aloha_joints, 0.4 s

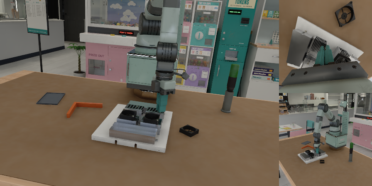R joints -22 45 -4 121 14 14 57, 377 94 81, 0 1 -100, 79 61 0, 6. Camera 1210 152 428, -93 -17 -33, -20 98 7
[-0.378, 0.791, -0.076, 2.119, 0.251, 0.242, 0.990, 0.07]

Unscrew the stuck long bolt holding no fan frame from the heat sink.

[-0.388, 0.794, -0.084, 2.116, 0.265, 0.241, 1.010, 0.22]
